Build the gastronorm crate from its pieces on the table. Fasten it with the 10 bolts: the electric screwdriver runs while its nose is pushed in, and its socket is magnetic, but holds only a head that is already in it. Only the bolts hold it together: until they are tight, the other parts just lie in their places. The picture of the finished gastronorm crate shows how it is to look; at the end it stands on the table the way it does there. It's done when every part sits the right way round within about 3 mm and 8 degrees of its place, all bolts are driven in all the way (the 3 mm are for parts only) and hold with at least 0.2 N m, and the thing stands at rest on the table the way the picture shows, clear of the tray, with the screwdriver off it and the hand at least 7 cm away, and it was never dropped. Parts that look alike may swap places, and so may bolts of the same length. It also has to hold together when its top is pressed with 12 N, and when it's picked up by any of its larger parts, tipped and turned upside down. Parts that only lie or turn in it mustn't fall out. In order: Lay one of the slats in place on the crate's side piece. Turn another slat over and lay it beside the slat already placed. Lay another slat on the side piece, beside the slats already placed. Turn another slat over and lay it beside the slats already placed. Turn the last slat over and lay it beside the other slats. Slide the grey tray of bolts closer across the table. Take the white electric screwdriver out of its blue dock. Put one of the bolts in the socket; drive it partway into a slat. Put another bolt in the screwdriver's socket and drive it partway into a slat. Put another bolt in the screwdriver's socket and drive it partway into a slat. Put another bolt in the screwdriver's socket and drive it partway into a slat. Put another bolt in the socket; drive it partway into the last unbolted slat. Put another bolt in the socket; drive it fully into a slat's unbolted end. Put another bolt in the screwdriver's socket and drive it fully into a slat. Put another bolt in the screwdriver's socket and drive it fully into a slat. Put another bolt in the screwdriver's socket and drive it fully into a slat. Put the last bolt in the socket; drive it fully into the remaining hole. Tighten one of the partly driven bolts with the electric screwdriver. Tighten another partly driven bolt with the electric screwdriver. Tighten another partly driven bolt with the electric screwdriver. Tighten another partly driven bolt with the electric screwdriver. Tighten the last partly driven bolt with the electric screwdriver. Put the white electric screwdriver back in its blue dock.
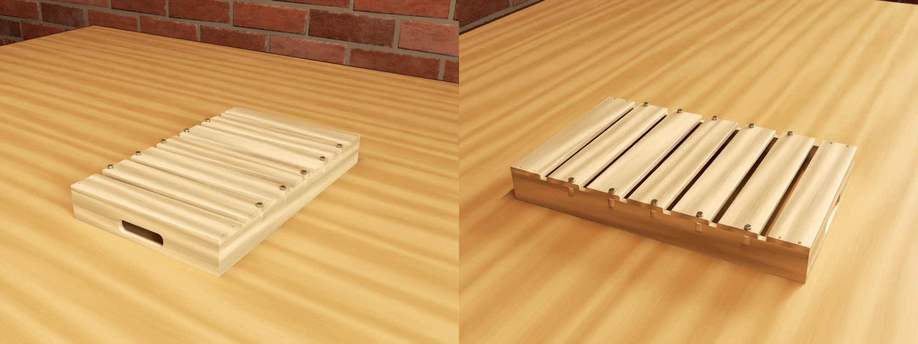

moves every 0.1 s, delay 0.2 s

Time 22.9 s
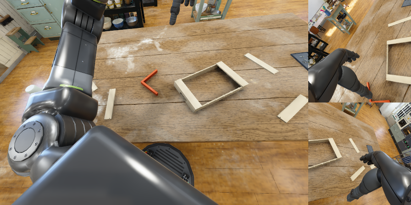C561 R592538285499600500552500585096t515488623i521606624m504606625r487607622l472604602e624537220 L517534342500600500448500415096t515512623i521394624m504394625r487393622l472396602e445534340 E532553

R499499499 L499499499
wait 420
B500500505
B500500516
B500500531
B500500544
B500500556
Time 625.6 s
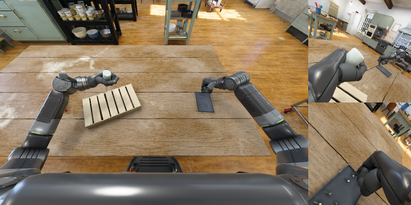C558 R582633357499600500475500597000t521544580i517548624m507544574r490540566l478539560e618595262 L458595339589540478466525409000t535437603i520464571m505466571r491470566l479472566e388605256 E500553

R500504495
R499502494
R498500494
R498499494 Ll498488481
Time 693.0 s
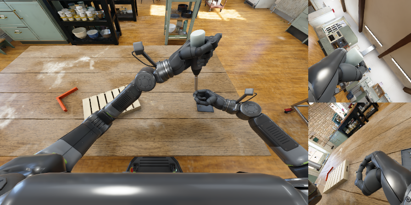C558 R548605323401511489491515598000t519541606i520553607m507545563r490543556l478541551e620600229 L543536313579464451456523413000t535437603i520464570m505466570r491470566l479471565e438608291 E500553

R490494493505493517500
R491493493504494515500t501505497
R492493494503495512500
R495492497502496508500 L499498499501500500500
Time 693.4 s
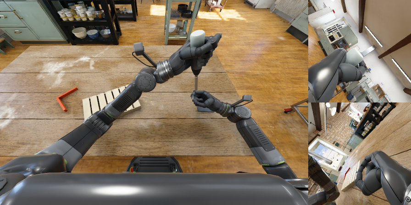C558 R545602320403488480479504598000t519541606i520553607m507545563r490543556l478541551e609611229 L543536313579464451457523413000t535437603i520464570m506466570r491470566l479471565e439608291 E500553

R497493499 Lr499487488
R498495500
hold
hold
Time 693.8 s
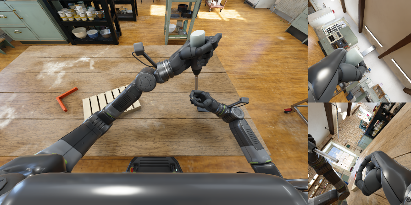C558 R543599318406479475474500597000t519541606i520553607m507545563r490543556l478541551e606614230 L543536313579464451457524413000t535437603i520464570m506466570r491470566l479471565e439608291 E500553

Lm499489488l498489482
hold
hold
Lm500489487r498487488
hold
hold
Ll500488482
hold
hold
Lm500490486
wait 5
Lm500490485
Ri500496498 Li501490487
hold
hold
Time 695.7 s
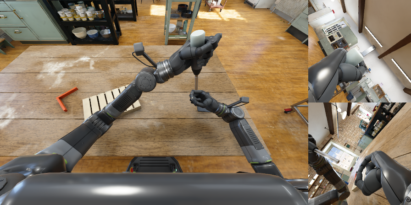C558 R543599318406479475474500597000t519541606i520553607m507545563r490543556l478541551e606614230 L543536313579464451457524413000t535437603i520464570m505465571r491470566l479471565e439608291 E500553

hold
hold
R499499499500504500500 L501500499500500501500
R499498499500509500500 L503502499501499503500
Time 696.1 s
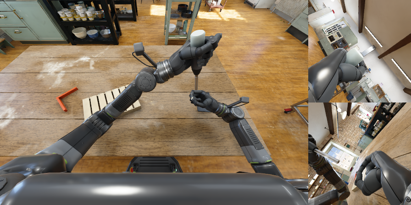C558 R543599318406479475474500597000t519541606i519553607m507545563r490543556l478541551e606614230 L543536313579464451457524413000t535437603i520464570m506466570r491470566l479471565e439608291 E500553

R499499498500512500500 L508505498501498505500
R500499498500512500500 L512506497502497508500
R500499498500508500500t501506497e498500486 L515508497502496510500
R500499499500504500500 L517509497502496511500
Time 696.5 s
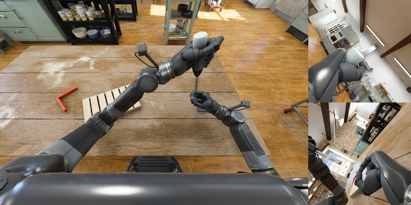C558 R543599318403479489488500599000t519541606i519553607m507545563r490543556l478541551e604614223 L547538313583469452457522412000t535437603i520464570m506466570r491470566l479471565e442609291 E500553

L518511497501496512500i502490486
L518511497502495512500m499489487
L515511498502496511500e511498501
L512511498501497509500e502494506
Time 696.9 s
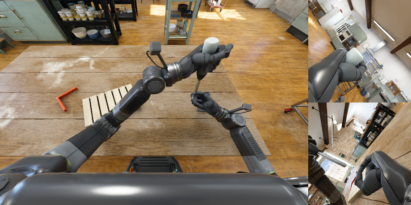C558 R543599319403479492492500600000t519541606i519553607m507545563r490543556l478541551e604614221 L555543312589484457460517410000t535437603i520464570m506466570r491470566l479471565e449610289 E500553

L507509499501498505500
L503508500501499503500e497499502
L500506500m500489487
L499504500i501490486r499487487
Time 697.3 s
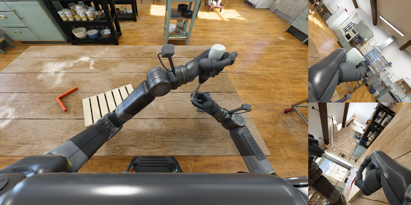C558 R543599319403479492492500600000t519541606i519553607m507545563r490543556l478541551e604614221 L559548312591491460461515409000t535437603i520464570m505466570r491470566l479471565e450610290 E500553

L499502499
hold
L499499499l499488482
hold
